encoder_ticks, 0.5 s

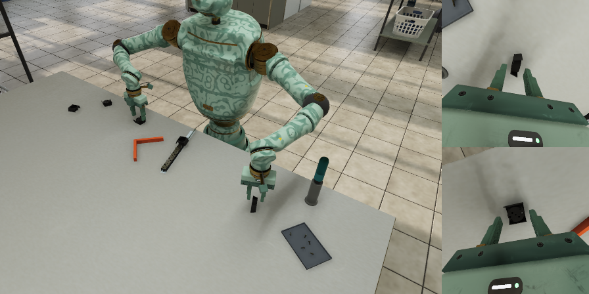R joints 51 66 -62 132 98 -107 -84, 357 -276 39, 0 1 -100, 2 100 0, 58. L joints 76 67 -74 85 111 -99 -110, 507 459 63, 0 0 -100, 38 -92 0, 36. Torso joints 256. Base. Camera 1176 735 866, -65 -42 -63, -56 83 3
2628,2801,1347,3548,3166,831,1094,58,2909,2808,1207,3017,3312,927,799,36,256,0,0,2048

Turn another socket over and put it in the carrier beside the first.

2595,2788,1339,3525,3112,863,1071,58,2909,2808,1207,3017,3312,927,799,36,256,0,0,2048
